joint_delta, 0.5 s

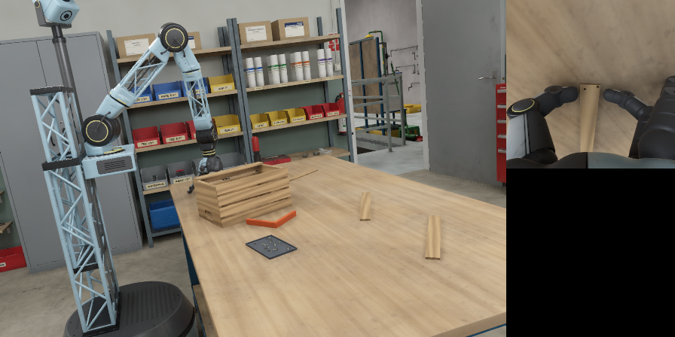R joints 12 42 19 133 -65 14 -75, 509 37 766, 0 0 -100, -78 62 0, 40, tips 0 -33 158, 30 124 157, 0 31 160, -30 125 157. Torso joints 505. Base. Camera 242 -1870 1250, 24 95 -20, 95 -27 -13

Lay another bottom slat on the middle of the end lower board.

R500500500500500500500485t500507500i500500500m500491500r500500500
